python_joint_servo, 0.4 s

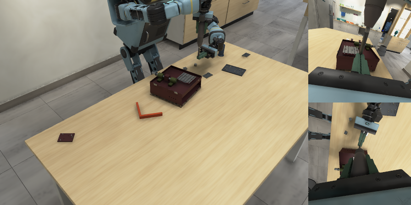R joints 122 11 -83 89 101 -99 140, 459 3 1102, 0 0 -100, 87 49 0, 36. L joints 59 36 -60 93 -44 44 -89, 460 11 924, -1 -100 -9, -100 1 1, 1. Torso joints 454. Base. Camera 1353 -1272 1768, -56 55 -62, 70 71 0
right.servo_j([2.126, 0.200, -1.456, 1.559, 1.757, -1.726, 2.438])
right.gripper.move(0.036)
left.servo_j([1.038, 0.630, -1.053, 1.624, -0.765, 0.759, -1.551])
left.gripper.move(0.001)
torso.move(0.454)
base.move(0.000, 0.000, 0.000)

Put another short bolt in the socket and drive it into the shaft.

right.servo_j([2.129, 0.200, -1.450, 1.551, 1.763, -1.731, 2.435])
right.gripper.move(0.000)
left.servo_j([1.033, 0.628, -1.046, 1.625, -0.758, 0.761, -1.556])
left.gripper.move(0.000)
